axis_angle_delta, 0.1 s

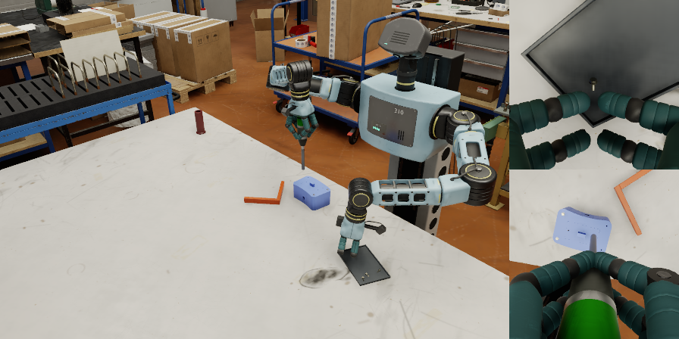R 414 -140 260, -2 3 -100, 17 -99 -3, 0, tips 20 -5 125, 19 5 126, -19 11 129, -19 -15 130. L 529 175 14, 6 -10 -99, 85 53 0, 5, tips 19 10 109, 19 -11 109, -19 -10 109, -19 11 109. Base. Camera 1352 833 929, -52 -69 -51, -78 63 -6

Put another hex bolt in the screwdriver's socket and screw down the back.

right position: 0.0 0.0 0.3; rotation: -1.00 0.07 -0.03 1.2; thumb: -0.2 1.4 -0.9; index: 0.0 -2.7 -2.0; middle: 0.0 -3.4 -2.5; ring: 0.0 3.8 -2.6
left position: 0.0 0.0 -0.2; rotation: 0.13 -0.68 -0.73 0.2; gripper: 0.5; thumb: 0.0 0.0 0.0; index: 0.0 0.0 0.0; middle: 0.0 0.0 0.0; ring: 0.0 0.1 0.1
base: 0.0 0.0 0.0
